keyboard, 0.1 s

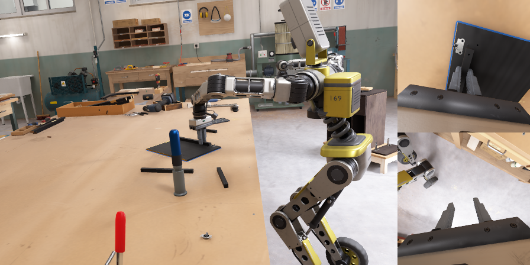R 457 396 2004, 0 100 0, -51 0 86, 45. L -23 492 1660, 1 100 0, -72 1 -70, 14. Base. Camera 521, -2 26 97, 100 8 0

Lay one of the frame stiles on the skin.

L> f2 w1 x14
